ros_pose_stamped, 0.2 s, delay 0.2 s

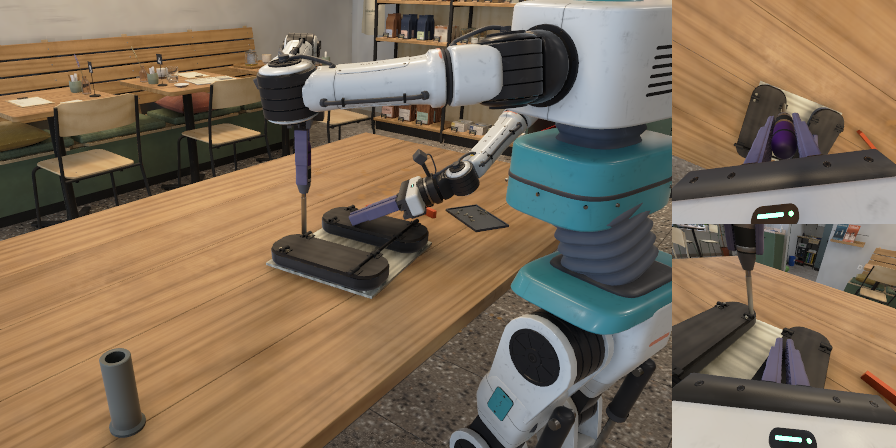R 485 181 59, 63 64 -43, 71 -70 0, 7. L 497 314 184, 1 1 -100, 81 -59 0, 32. Base. Camera -483 880 565, 76 -51 -40, -55 -83 0
right_pose: {position: {x: 0.4854, y: 0.1810, z: 0.0594}, orientation: {x: -0.781, y: -0.327, z: -0.491, w: 0.204}}
right_gripper: {position: 0.0073}
left_pose: {position: {x: 0.4965, y: 0.3145, z: 0.1835}, orientation: {x: -0.892, y: -0.452, z: -0.005, w: 0.003}}
left_gripper: {position: 0.0320}
base: {forward: 0.0000, left: 0.0000, turn_left: 0.000}

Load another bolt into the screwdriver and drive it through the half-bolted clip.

right_pose: {position: {x: 0.4860, y: 0.1798, z: 0.0546}, orientation: {x: -0.786, y: -0.326, z: -0.486, w: 0.202}}
right_gripper: {position: 0.0087}
left_pose: {position: {x: 0.4971, y: 0.3152, z: 0.1791}, orientation: {x: -0.892, y: -0.452, z: -0.004, w: 0.001}}
left_gripper: {position: 0.0000}
